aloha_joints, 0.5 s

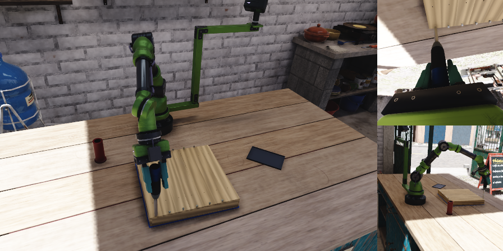R joints 30 32 15 81 -10 46 -33, 562 -165 192, 50 0 -87, 0 100 0, 36. Camera 1088 -319 751, -76 35 -55, 39 92 5
[0.524, 0.551, 0.261, 1.405, -0.169, 0.811, -0.571, 0.38]

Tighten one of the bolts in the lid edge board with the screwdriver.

[0.527, 0.560, 0.263, 1.416, -0.160, 0.790, -0.569, 0.00]
